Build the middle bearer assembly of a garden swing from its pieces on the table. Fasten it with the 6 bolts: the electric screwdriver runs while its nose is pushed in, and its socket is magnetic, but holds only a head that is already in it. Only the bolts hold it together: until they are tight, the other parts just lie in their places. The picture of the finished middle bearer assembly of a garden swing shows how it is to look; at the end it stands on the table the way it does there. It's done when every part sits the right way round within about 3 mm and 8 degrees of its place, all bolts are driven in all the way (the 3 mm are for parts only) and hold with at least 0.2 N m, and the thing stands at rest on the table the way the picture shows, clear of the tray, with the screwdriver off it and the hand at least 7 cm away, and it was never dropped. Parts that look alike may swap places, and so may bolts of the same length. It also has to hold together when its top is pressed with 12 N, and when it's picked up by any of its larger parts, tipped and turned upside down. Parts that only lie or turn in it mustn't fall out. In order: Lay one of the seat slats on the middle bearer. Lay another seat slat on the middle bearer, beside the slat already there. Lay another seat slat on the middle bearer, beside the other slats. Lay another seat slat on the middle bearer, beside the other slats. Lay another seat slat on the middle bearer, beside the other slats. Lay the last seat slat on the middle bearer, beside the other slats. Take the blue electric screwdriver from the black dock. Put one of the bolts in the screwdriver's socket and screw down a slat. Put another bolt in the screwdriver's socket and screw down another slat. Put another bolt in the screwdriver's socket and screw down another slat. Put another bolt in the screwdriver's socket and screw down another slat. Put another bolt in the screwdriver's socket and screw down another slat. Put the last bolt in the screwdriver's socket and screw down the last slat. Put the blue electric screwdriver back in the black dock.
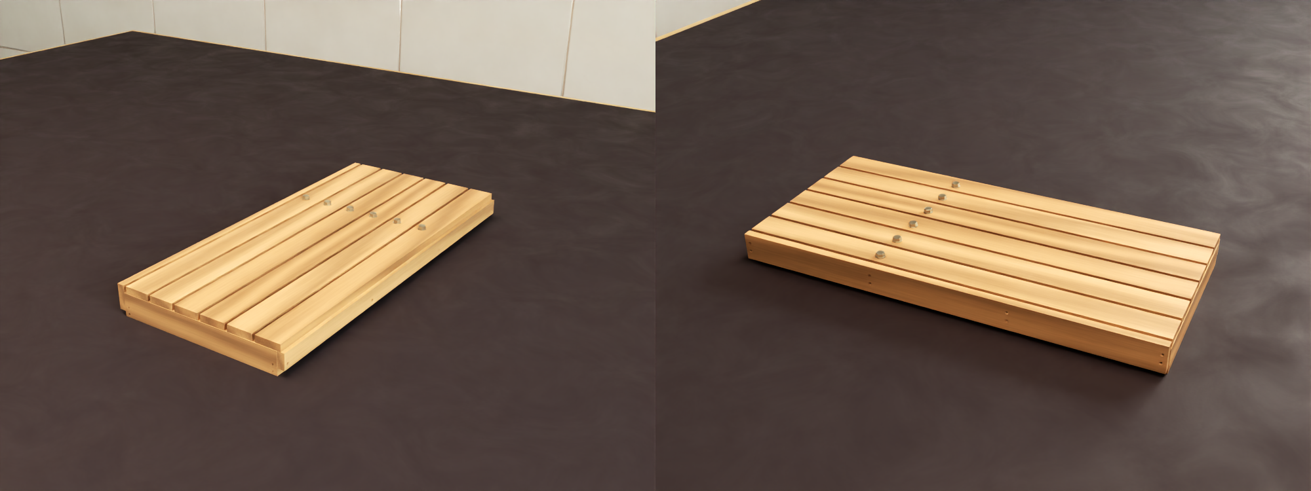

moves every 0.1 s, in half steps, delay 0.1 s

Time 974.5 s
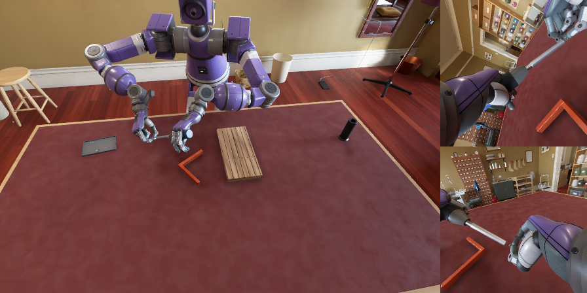C547 R430677423560573468456497410000t518541605i519553607m507545562r490543555e356625509 L467662399510582444577529557000t519432614i521426625m505459621r487439621e551642463

R502502500 Lm500503499
Lm500502499
R500498502 Lm500505497
Lm500507496
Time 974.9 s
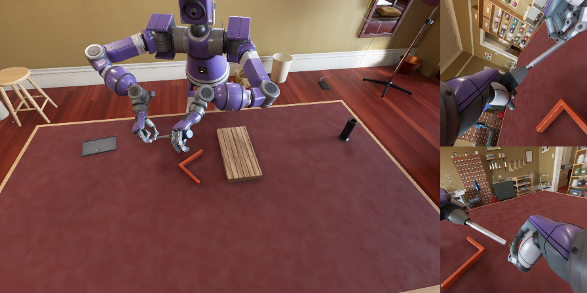C547 R430677423560573468456497410000t518541605i519553607m507545562r490543555e356625508 L467662399510582444577529557000t519432614i521426625m505458621r487439621e551642463

R502498500 Lm501504498
R506496498
R510496497
R510496497 Lm501502499
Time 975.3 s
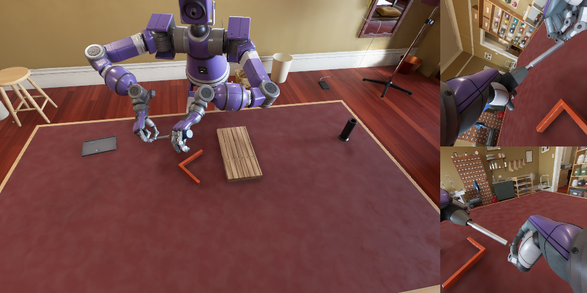C547 R431676423560573468456497410000t518541605i519553607m507545562r490543555e356625508 L467662399510582444577529557000t518432614i521426625m504458621r487439621e551642463

R506496498 Lt502480485
R504496498 Lm501504498
R504498500 Lm501506496
hold
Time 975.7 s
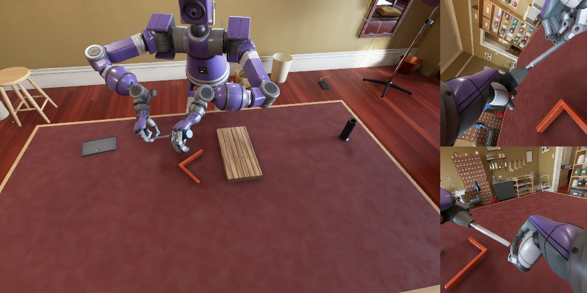C547 R432675423560573468456497410000t518541605i519553607m507545562r490543555e357625507 L467662399510582444577529557000t518432614i521426625m504457621r487439621e551642463

Lm501504498
Rt500503499 Lm501501501
hold
Lm501504498
